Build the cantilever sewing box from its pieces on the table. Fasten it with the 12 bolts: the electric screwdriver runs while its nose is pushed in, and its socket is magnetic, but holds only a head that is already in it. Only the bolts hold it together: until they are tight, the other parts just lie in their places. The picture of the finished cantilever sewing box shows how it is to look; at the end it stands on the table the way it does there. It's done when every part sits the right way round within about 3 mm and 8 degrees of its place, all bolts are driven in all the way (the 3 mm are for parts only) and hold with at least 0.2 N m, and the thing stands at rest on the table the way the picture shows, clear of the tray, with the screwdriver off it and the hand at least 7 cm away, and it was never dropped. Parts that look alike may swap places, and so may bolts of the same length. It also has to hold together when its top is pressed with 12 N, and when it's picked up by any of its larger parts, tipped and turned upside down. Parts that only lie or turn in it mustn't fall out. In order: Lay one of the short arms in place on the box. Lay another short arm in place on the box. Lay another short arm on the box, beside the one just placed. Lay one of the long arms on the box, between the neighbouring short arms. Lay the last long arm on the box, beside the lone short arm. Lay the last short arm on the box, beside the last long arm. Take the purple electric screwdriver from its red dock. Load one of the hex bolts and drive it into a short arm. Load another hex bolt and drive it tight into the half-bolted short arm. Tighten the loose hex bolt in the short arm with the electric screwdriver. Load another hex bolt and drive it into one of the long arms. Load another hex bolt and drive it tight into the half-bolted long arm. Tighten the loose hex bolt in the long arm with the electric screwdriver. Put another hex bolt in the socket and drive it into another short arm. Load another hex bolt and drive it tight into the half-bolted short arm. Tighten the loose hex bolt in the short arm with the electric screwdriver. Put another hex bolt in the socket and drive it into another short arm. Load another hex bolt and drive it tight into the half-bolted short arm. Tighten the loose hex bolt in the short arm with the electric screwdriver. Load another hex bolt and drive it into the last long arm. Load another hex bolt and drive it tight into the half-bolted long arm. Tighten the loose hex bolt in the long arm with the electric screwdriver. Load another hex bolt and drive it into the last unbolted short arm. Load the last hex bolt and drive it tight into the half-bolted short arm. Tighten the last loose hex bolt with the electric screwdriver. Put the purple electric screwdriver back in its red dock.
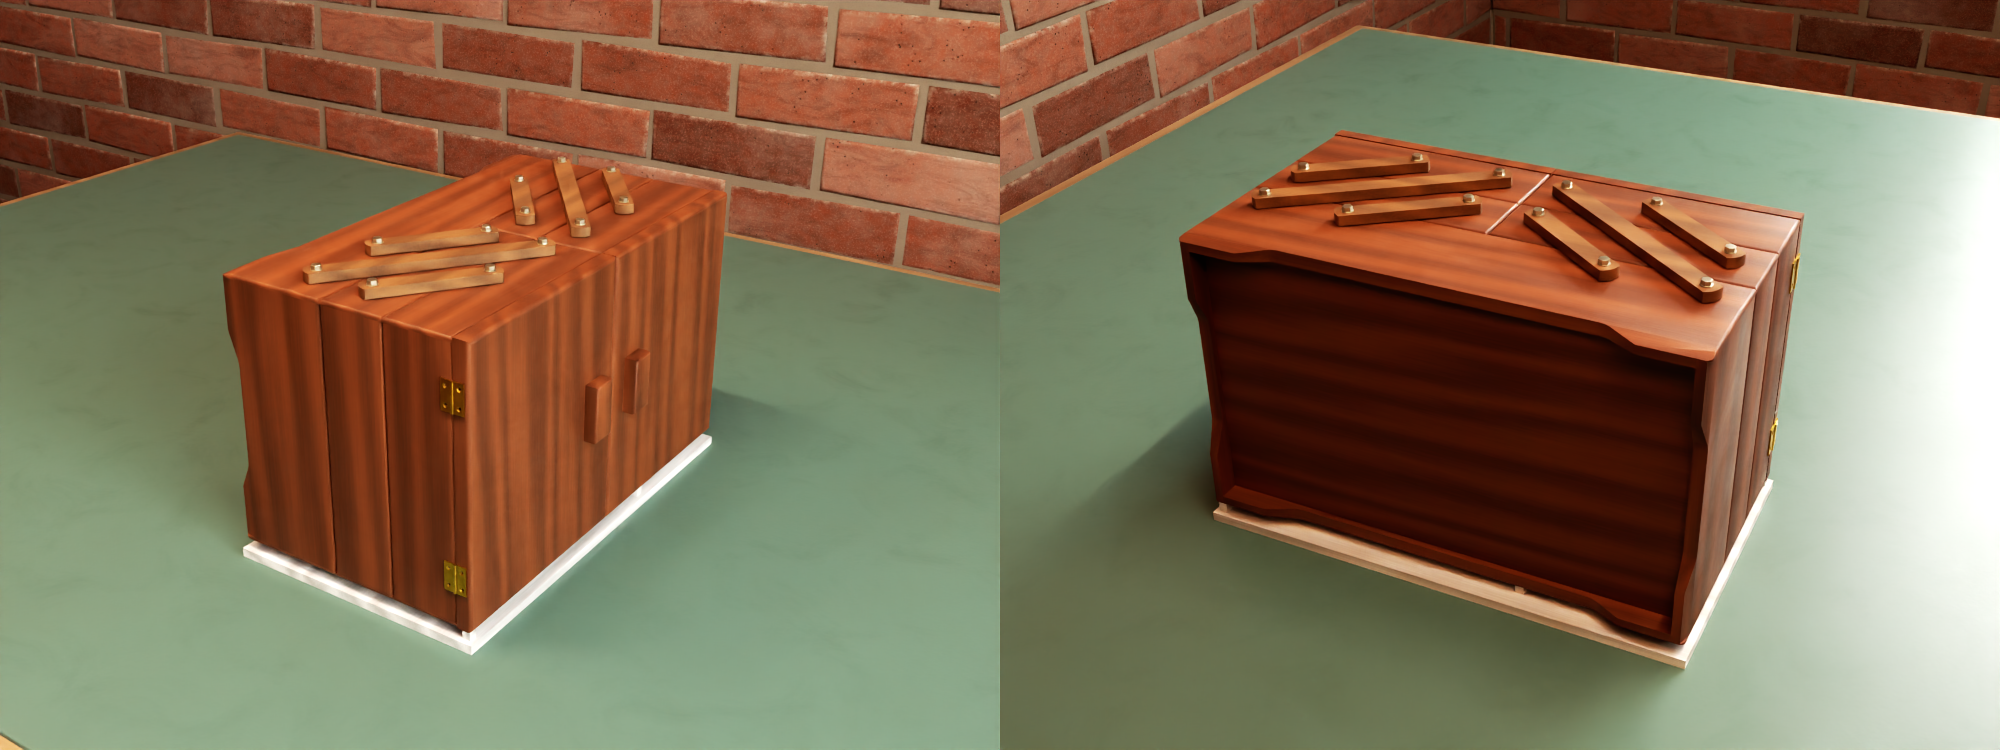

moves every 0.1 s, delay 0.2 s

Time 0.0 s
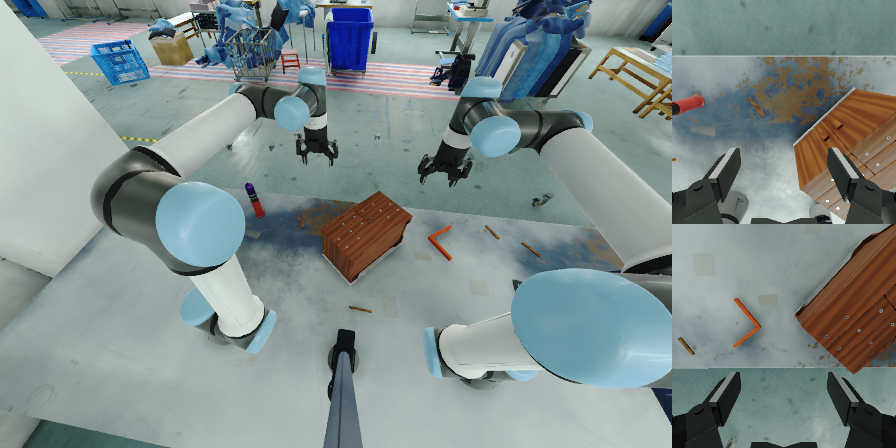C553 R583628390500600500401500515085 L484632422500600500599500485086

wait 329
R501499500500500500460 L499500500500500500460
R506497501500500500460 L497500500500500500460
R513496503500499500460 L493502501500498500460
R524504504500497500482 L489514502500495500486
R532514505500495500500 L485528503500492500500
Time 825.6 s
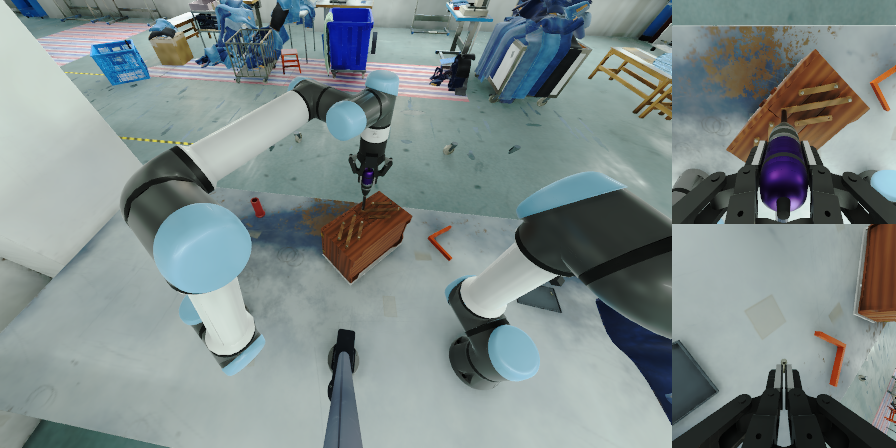C553 R659683341442579521441442557002 L526625392499600499599501485036

R463486508495508516500
R464487508494508515500 L500504500
R463487508493508515500
R464487508492508515500
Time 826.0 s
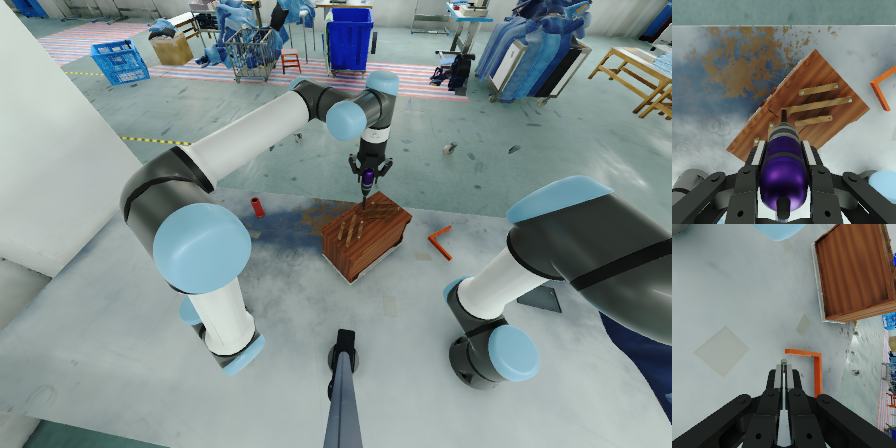C553 R643677345430567523462437568002 L526625392499600499599501485036

R464487507492508515500 L500505500
R464487506492507514500
R463488506491507514500
R464488507490507514500
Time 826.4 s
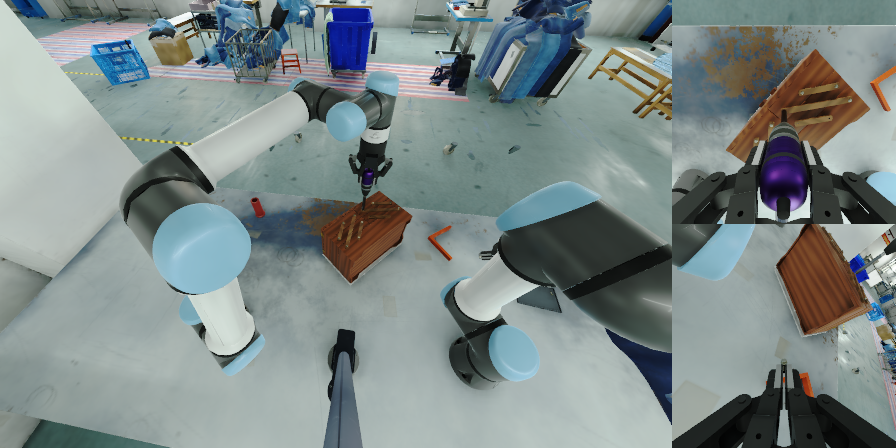C553 R627671348420555524483440578002 L526626392499600499599501485036

R463488508490507513500
R463487508490506513500
R463487508490506513500
R464488509489507513500 L500505500
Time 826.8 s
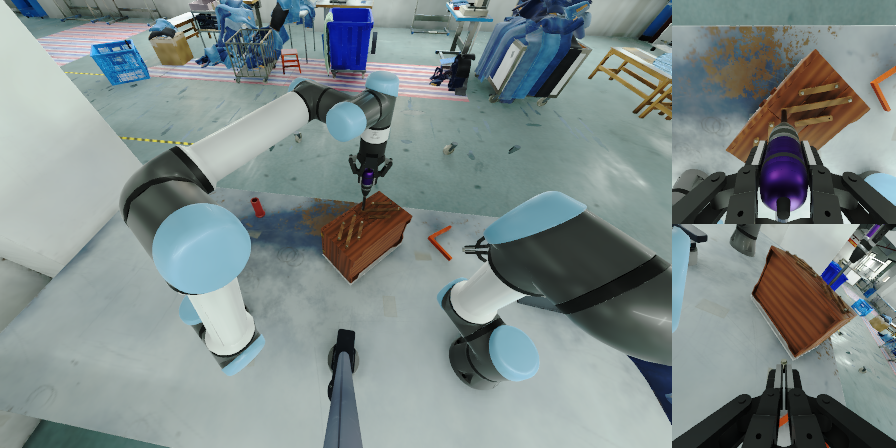C553 R611666351413542526502451587002 L526626392499600499599501485036

R463487510489507513500
R463487510489506512500 L500505500
R462488509488505512500
R464489509488505512500
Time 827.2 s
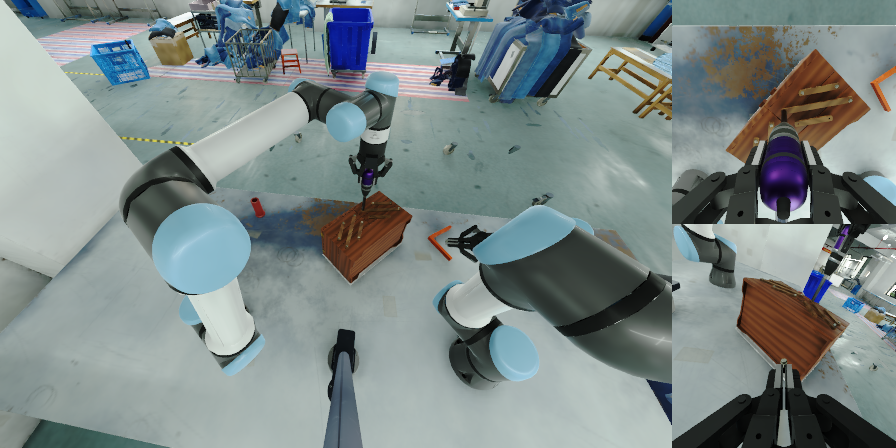C553 R597661355409532527516466593002 L526626392499600499599501485036

R466491508488506512500 L499505501
R469493507488506511500
R471494506490505509500
R474496506493503507500 L500505500
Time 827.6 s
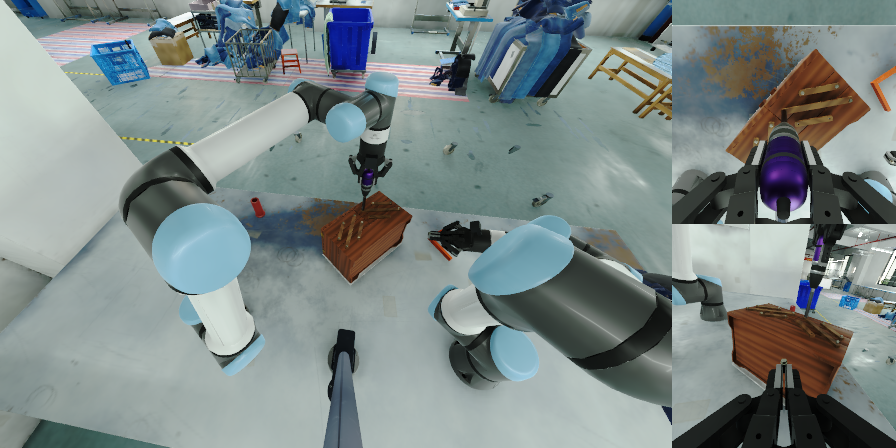C553 R580656359407520530528489595002 L526626392500600499599500485036

R476498506
R481500505499501501500
R487501504
R492501503
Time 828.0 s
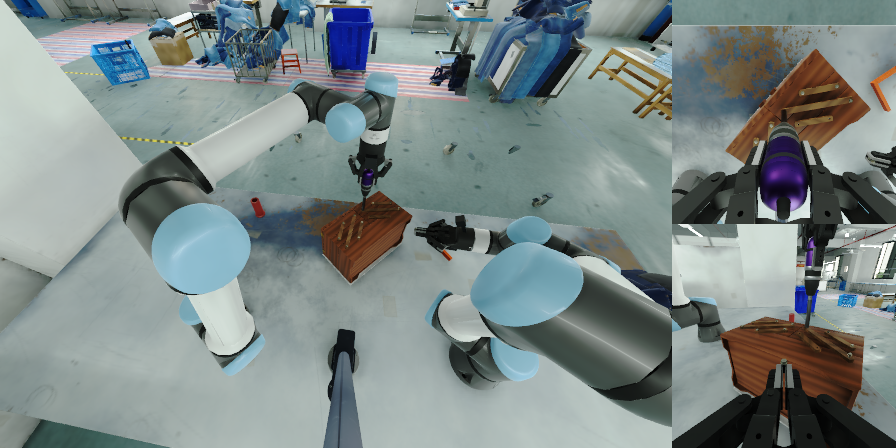C553 R569655362406516531531500595002 L526626392500600499599500485036

hold
hold
hold
hold
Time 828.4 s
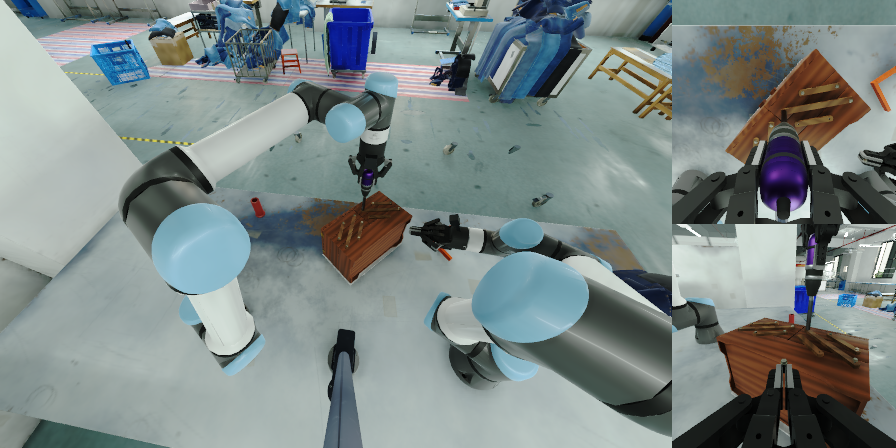C553 R566655363406516531532500595002 L526626392500600499599500485036

hold
L500503501
L500501501
L500499501
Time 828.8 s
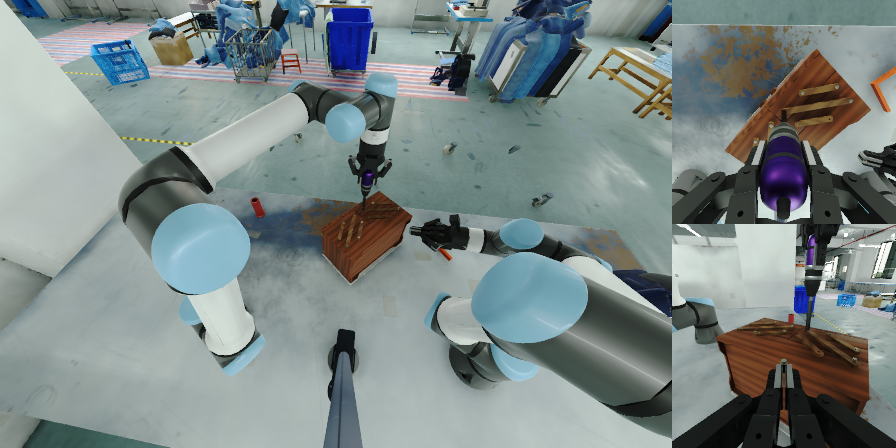C553 R566655363406516532532500595002 L526626392500600499599500486036

L499499500
hold
hold
hold
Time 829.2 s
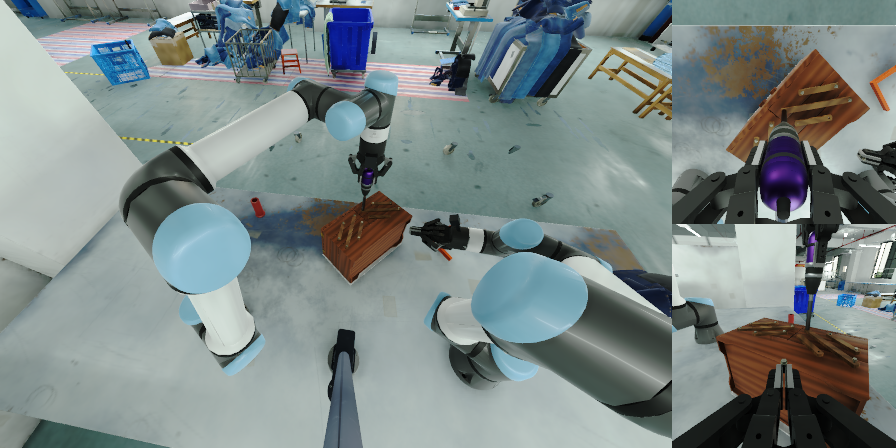C553 R566655363406516532532500595002 L526625392500600499599500485036

hold
hold
hold
hold
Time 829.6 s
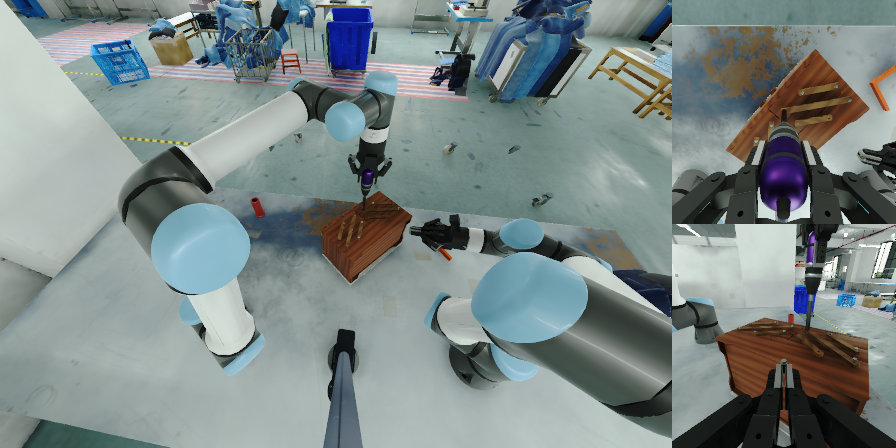C553 R566655363406516532532500595002 L526625392500600499599500485036

hold
hold
hold
hold
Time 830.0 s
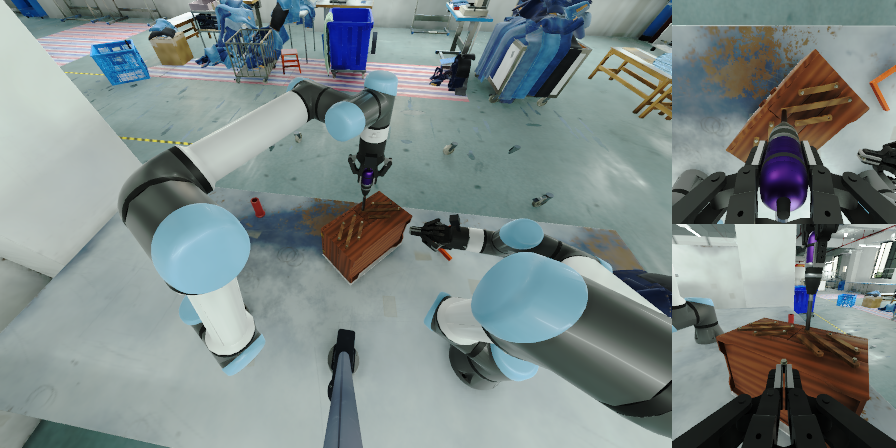C553 R566655363406516532532500595002 L526625392500600499599500485036

hold
hold
hold
hold
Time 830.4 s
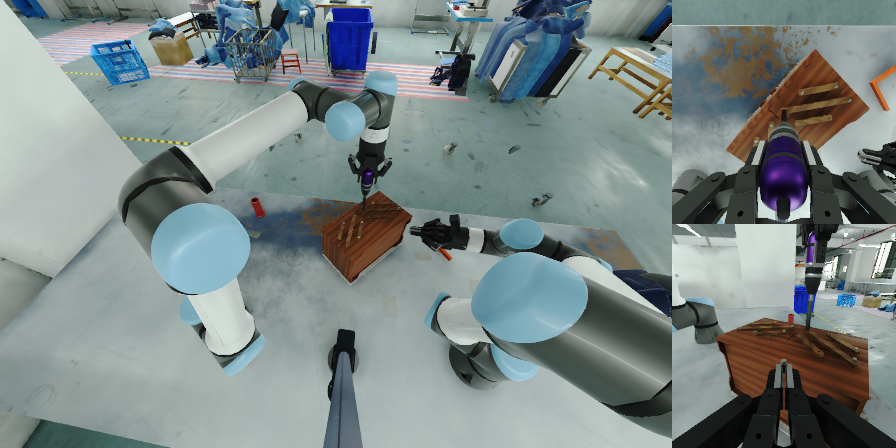C553 R566655363406516532532500595002 L526625392500600499599500485036

hold
hold
hold
L500500500
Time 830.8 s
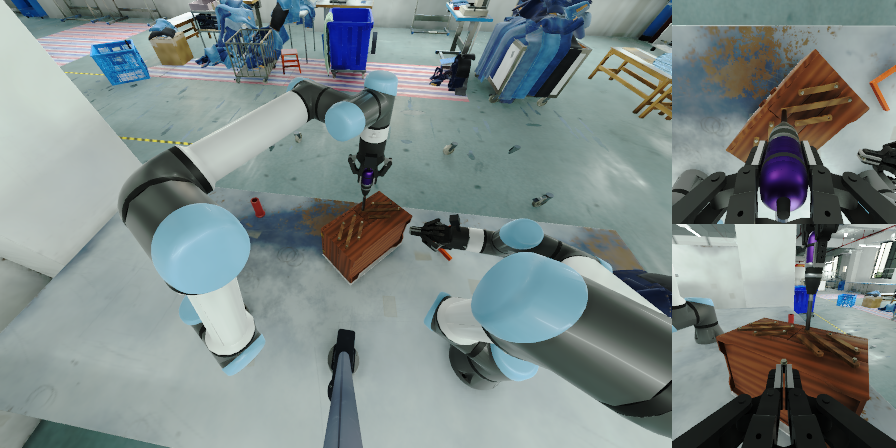C553 R566655363406516532532500595002 L526625392500600499599500485036

L500498500
L500495500
L500494500
hold
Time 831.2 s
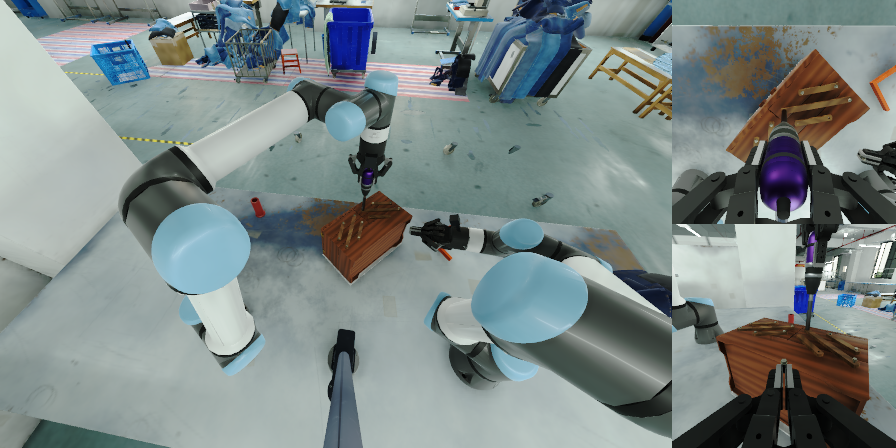C553 R566655363406516532532500595002 L526625392500600499599500485036

hold
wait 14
L501498500
L505494501
L513492501
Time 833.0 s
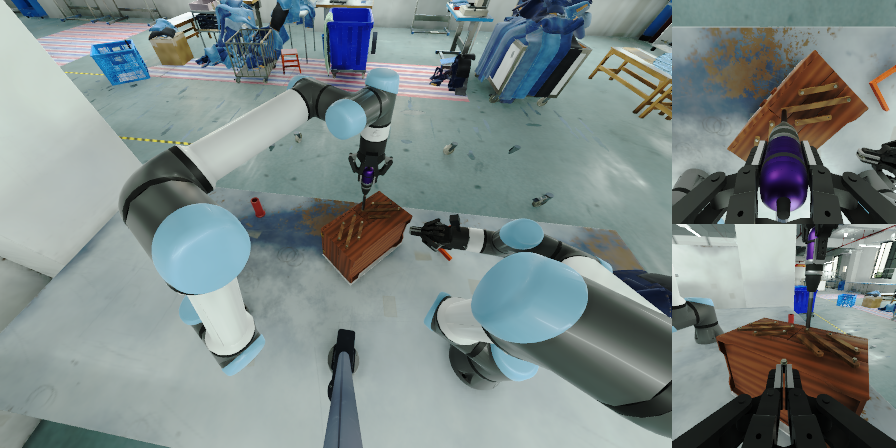C553 R566655363406516532532500595002 L526624392499600500599501485036

L523493501
L531496500
L535498500
L535500500
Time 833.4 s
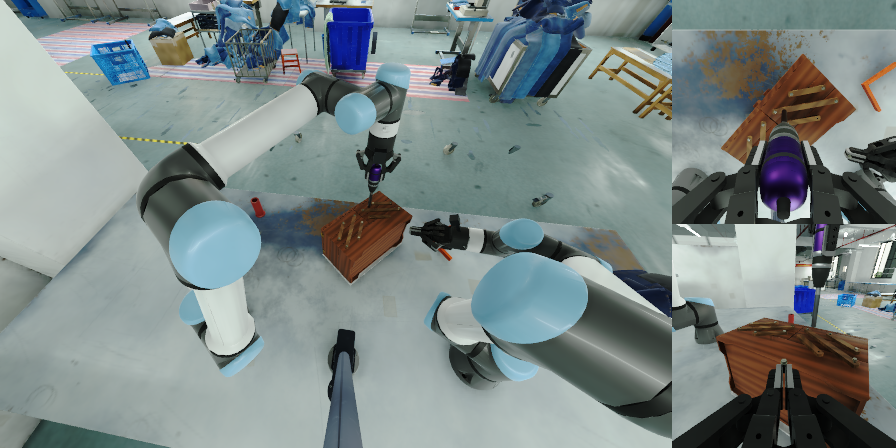C553 R566655363406516532532500595002 L533622393499600500599501485036

L534500501
L533501501
L530501501
L525501501
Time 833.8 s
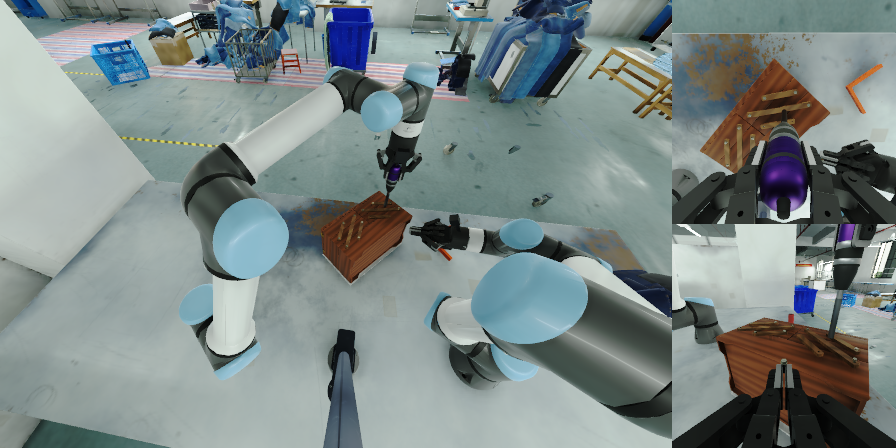C553 R566655363406516532532500595002 L549621393499600500599501485036

L520501502
L515502502
L509503502
L504502501
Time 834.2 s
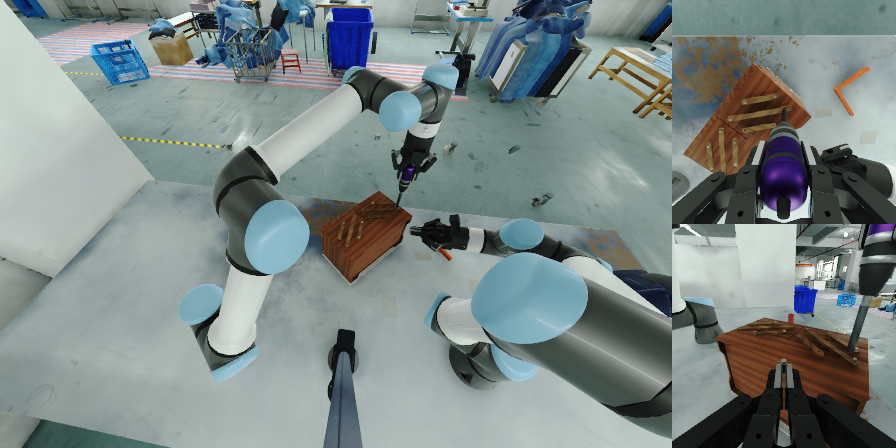C553 R566655363406516532532500595002 L559622393499600500599501485036

hold
hold
L500499500
hold
hold
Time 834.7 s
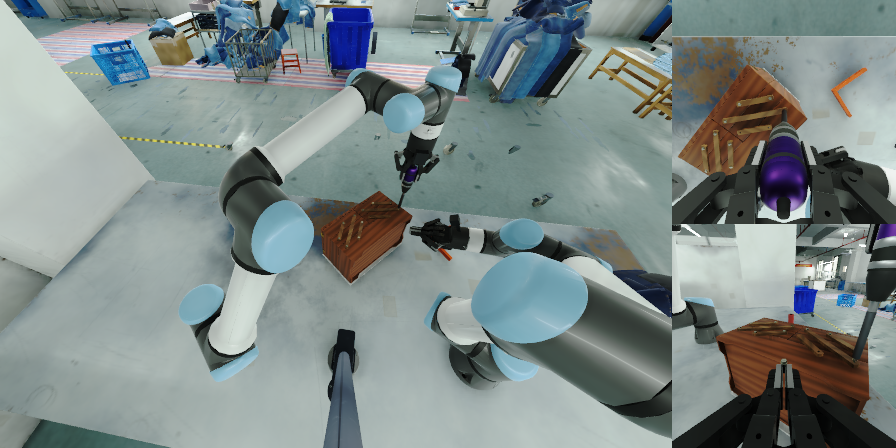C553 R566655363406516532532500595002 L561623394499600500599501485036

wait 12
L500500500
hold
L500500500
hold
L500500500
hold
hold
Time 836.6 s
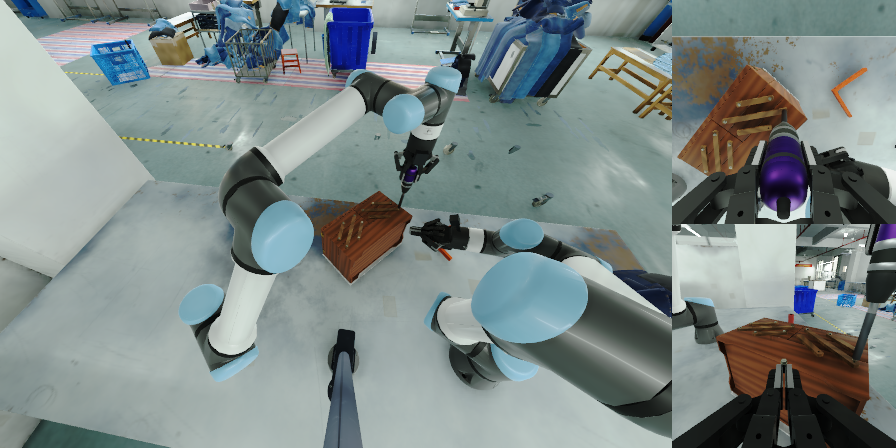C553 R566655363406516532532500595002 L561624394499600500599501485036

hold
hold
hold
hold
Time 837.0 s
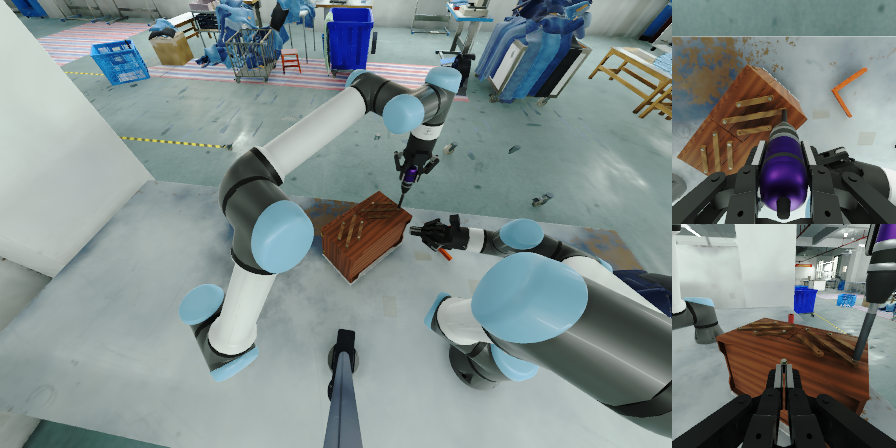C553 R566655363406516532532500595002 L561624394499600500599501485036

hold
hold
hold
hold
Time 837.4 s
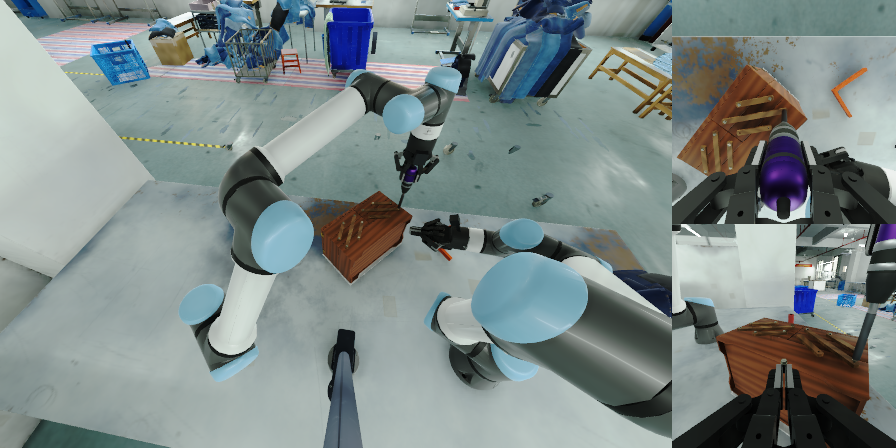C553 R566655363406516532532500595002 L561624394499600500599501485036

hold
hold
hold
hold
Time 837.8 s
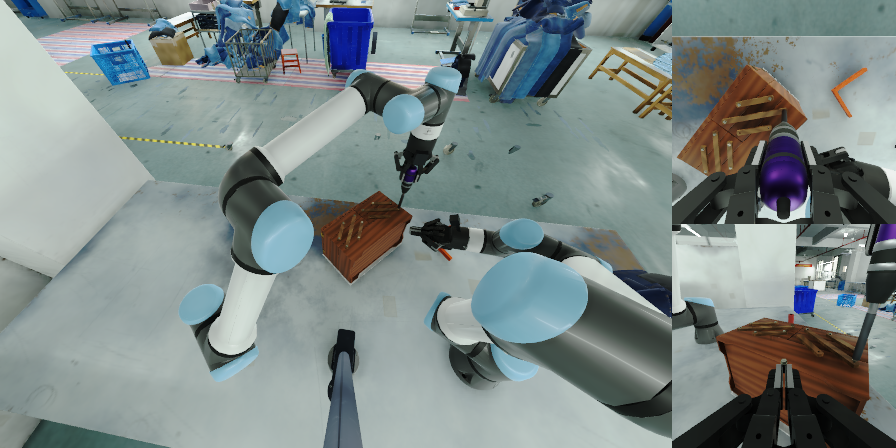C553 R566655363406516532532500595002 L561624394499600500599501485036

hold
hold
L500500500
L499501500
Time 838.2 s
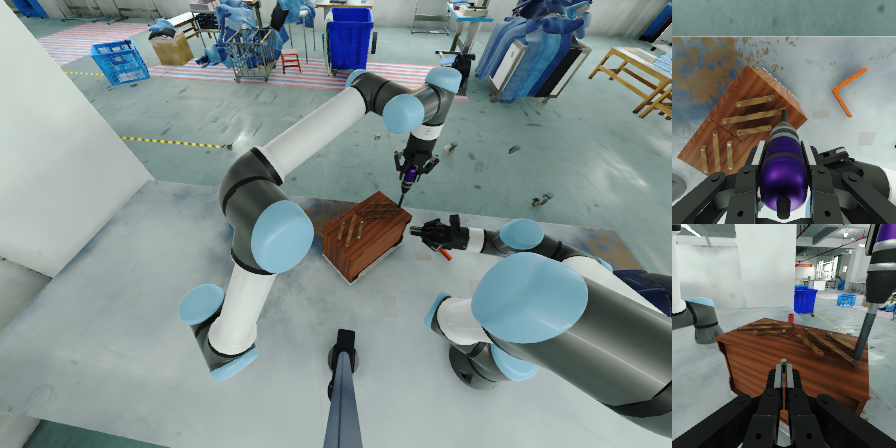C553 R566655363406516532532500595002 L561624394499600500599501485036

L499502500
L499504500
L499505500
L499505500
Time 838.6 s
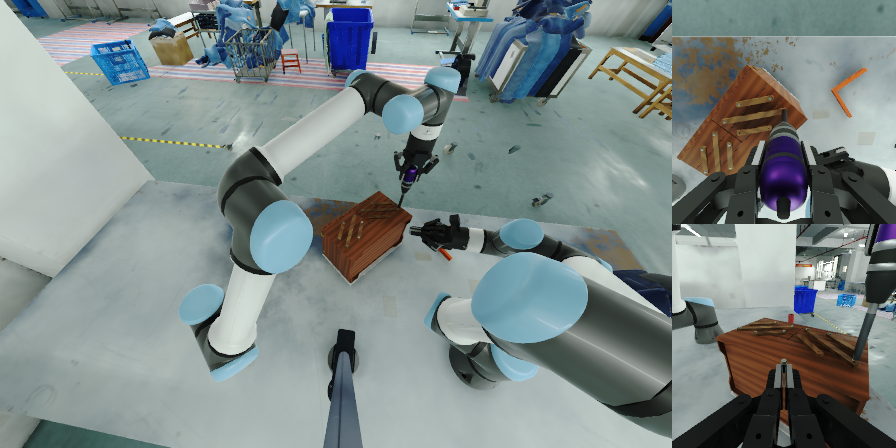C553 R566655363406516532532500595002 L560624394500600500599500485036

hold
L500505500
hold
L500504500
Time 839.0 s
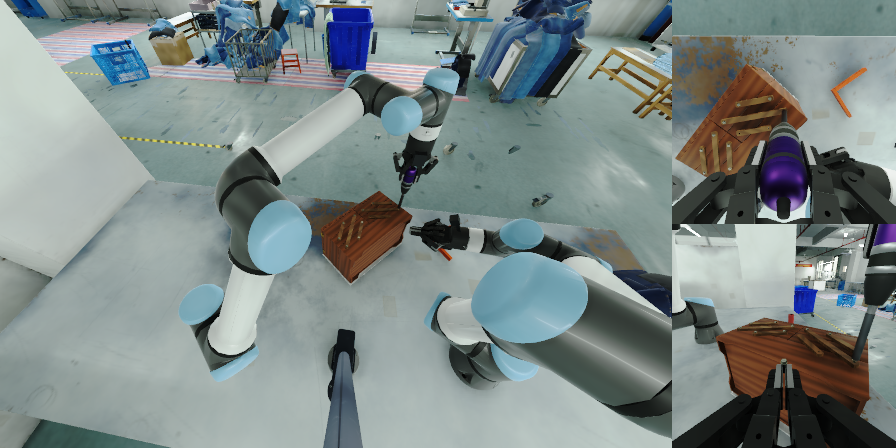C553 R566655363406516532532500595002 L560625394500600500599500485035

L500505501
L501505501
L501505501
hold
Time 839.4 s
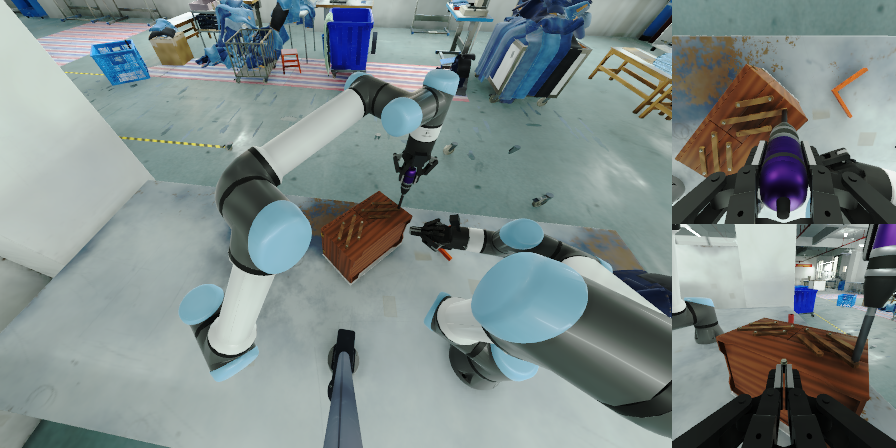C553 R566655363406516532532500595002 L560625394500600500599500485036

L500505501
L500505500
hold
hold
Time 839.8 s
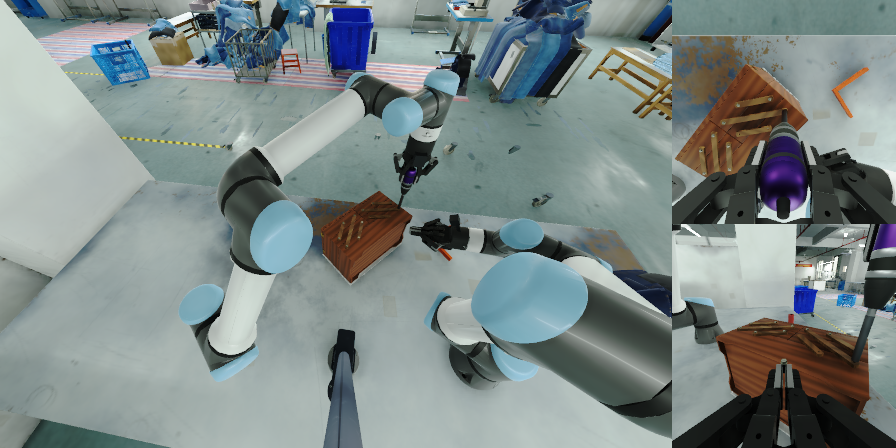C553 R566655363406516532532500595002 L560626394499600499599500485036

L500505501
hold
hold
L500505500
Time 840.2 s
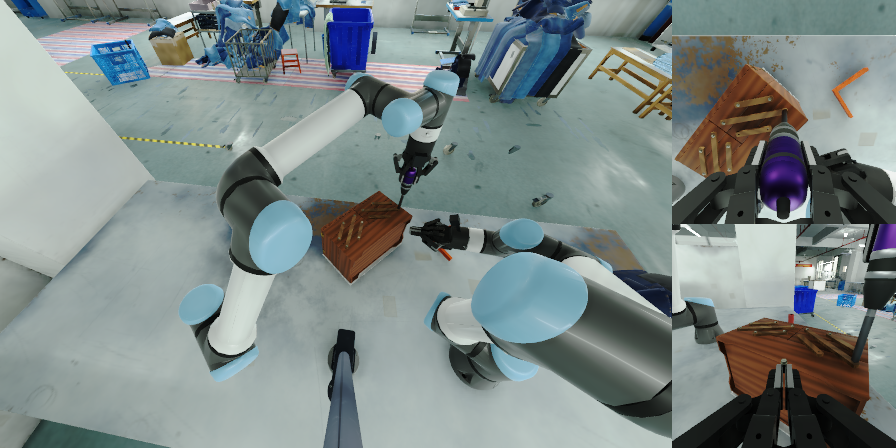C553 R566655363406516532532500595002 L560626394500600500599500485036

hold
hold
hold
L501505500
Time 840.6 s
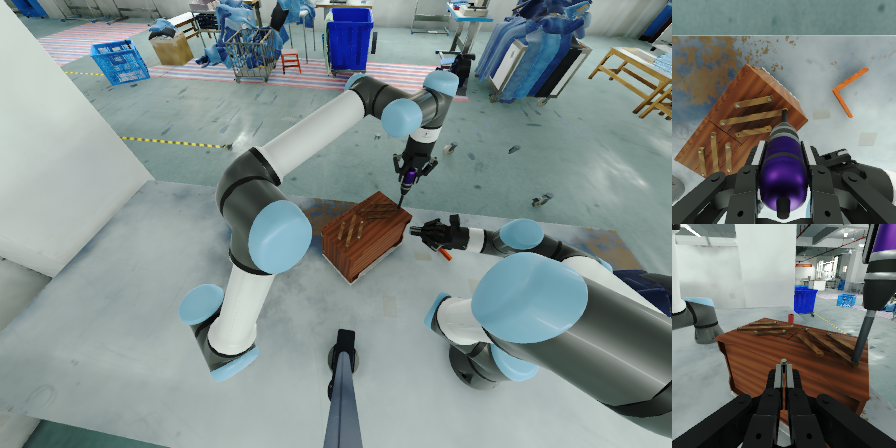C553 R566655363406516532532500595002 L560626394500600500599500485036

hold
L501505500
hold
hold
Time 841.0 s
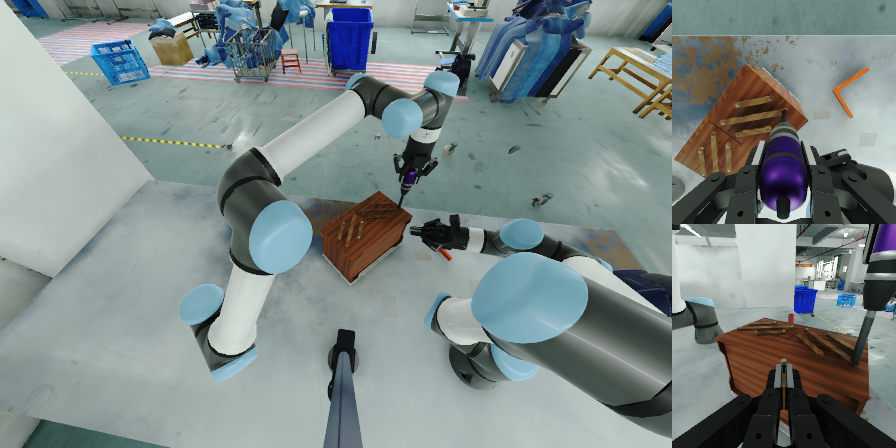C553 R566655363406516532532500595002 L561626394499600500599501485036

hold
hold
hold
hold
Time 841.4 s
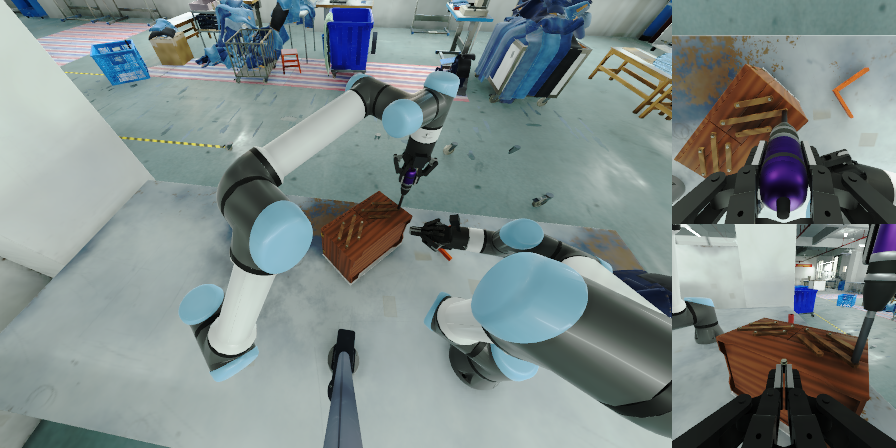C553 R566655363406516532532500595002 L561626394499600500599501485036

hold
hold
hold
hold
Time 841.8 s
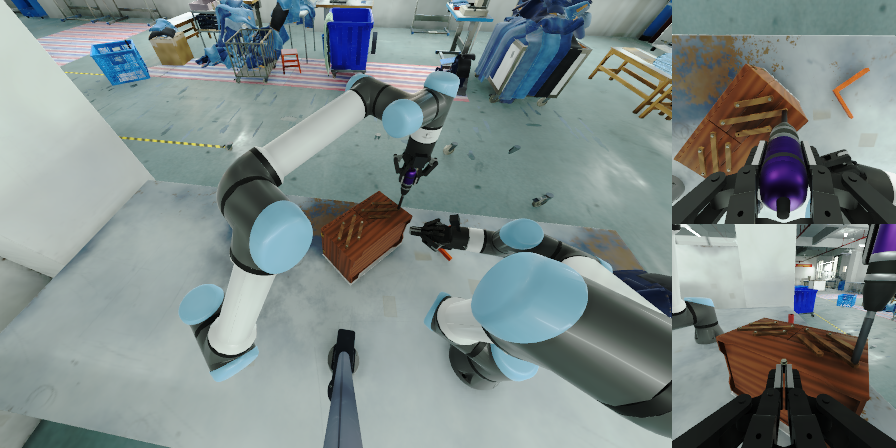C553 R566655363406516532532500595002 L561626394499600500599501486036

L500503500
L500501500
L500499500
L500499501
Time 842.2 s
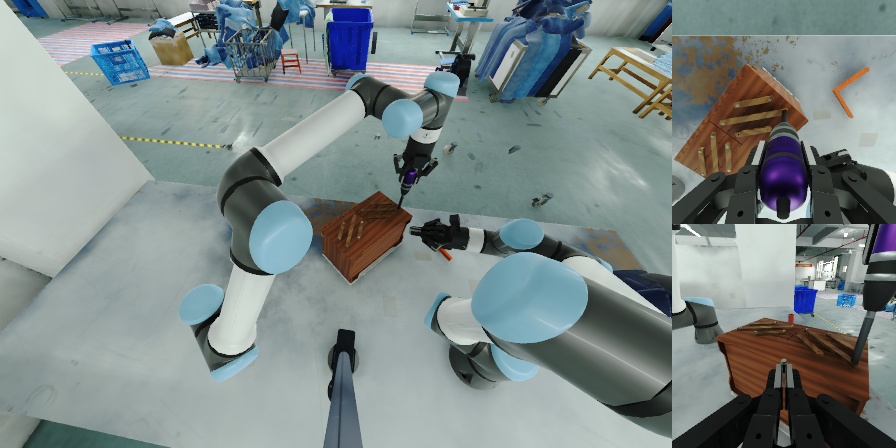C553 R566655363406516532532500595002 L561626394499600500599501485036

L500499501
hold
hold
hold
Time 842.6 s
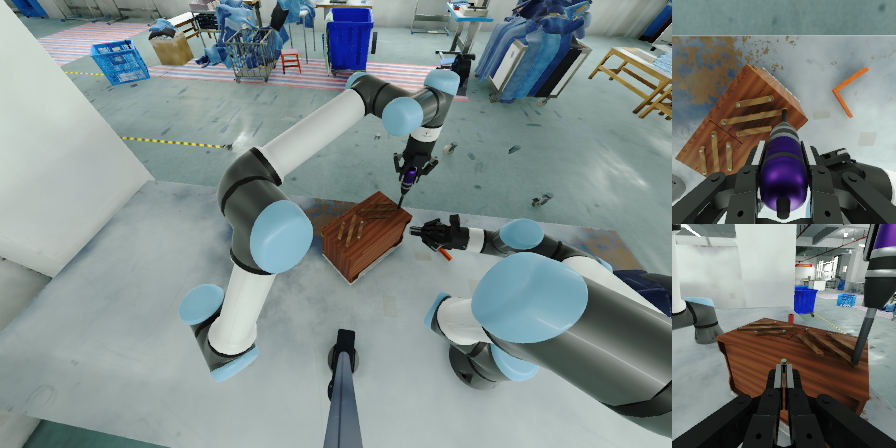C553 R566655363406516532532500595002 L560625394499600499599501485036

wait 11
L500498500
L500495500
L500494500
L500494500
hold
hold
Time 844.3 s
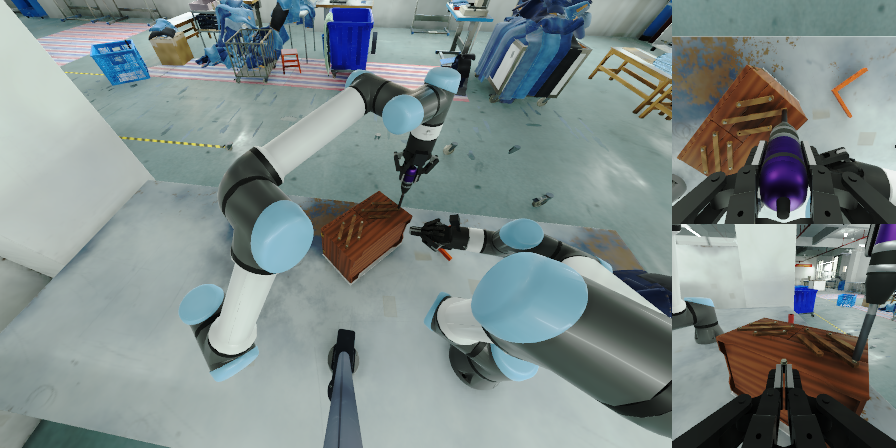C553 R566655363406516532532500595002 L561624394499600500599501485036

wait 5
L500495500
L500489500
L500484501
L500481502
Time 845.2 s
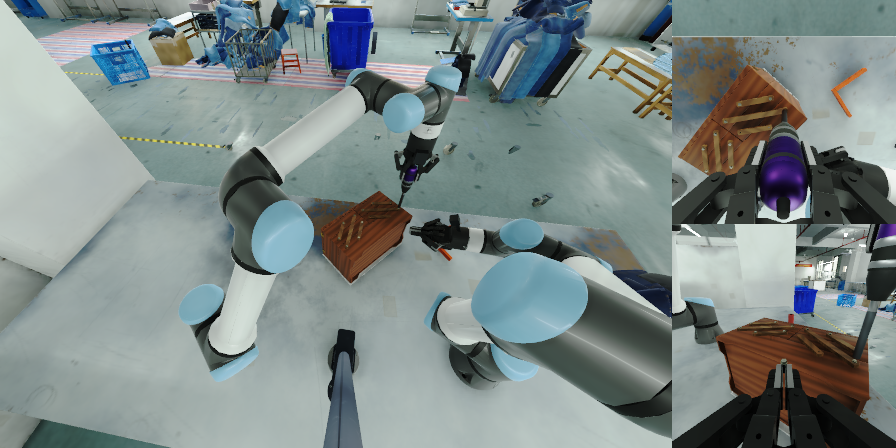C553 R566655363406516532532500595002 L561623394499600500599501485036

L500482502
L500485502
L500491501
hold
